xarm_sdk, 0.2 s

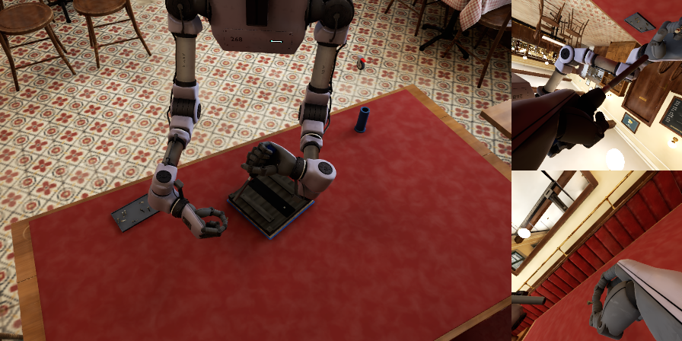R 527 -48 180, -24 95 -21, 97 23 -8, 0, tips 16 40 108, 21 50 109, 5 43 71, -11 40 63, -27 38 56. L 469 5 396, 52 -67 53, 71 68 17, 0, tips 35 -63 104, 21 -37 68, 5 -37 68, -11 -32 65, -25 -30 62. Base. Camera 1161 96 1205, -63 -6 -77, -9 100 0
right.set_servo_cartesian([526.7, -48.1, 179.7, -160.1, -77.2, 83.9])
right.set_gripper_position(0)
right.move_thumb(15.5, 40.3, 108.3)
right.move_index(21.1, 50.3, 109.4)
right.move_middle(5.0, 43.4, 70.9)
right.move_ring(-11.4, 40.2, 62.8)
right.move_little(-27.1, 37.8, 56.2)
left.set_servo_cartesian([469.1, 4.8, 395.9, 17.9, 55.9, -31.0])
left.set_gripper_position(0)
left.move_thumb(34.7, -62.8, 103.7)
left.move_index(21.1, -37.4, 67.6)
left.move_middle(5.0, -36.7, 68.1)
left.move_ring(-10.6, -32.2, 64.6)
left.move_little(-25.3, -29.7, 61.9)
base.move(0.0, 0.0, 0.0)

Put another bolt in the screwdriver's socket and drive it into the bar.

right.set_servo_cartesian([527.6, -46.9, 180.3, -158.7, -77.2, 82.1])
right.move_thumb(17.2, 42.9, 107.8)
right.move_index(21.2, 46.1, 106.2)
right.move_middle(5.0, 43.3, 70.7)
right.move_ring(-11.4, 40.2, 62.9)
left.set_servo_cartesian([469.7, 4.6, 396.8, 18.0, 56.0, -30.9])
left.move_thumb(34.7, -65.3, 101.9)
left.move_index(22.1, -44.4, 57.8)
left.move_middle(5.0, -44.8, 55.5)
left.move_ring(-11.6, -40.2, 50.7)
left.move_little(-27.3, -39.6, 46.9)
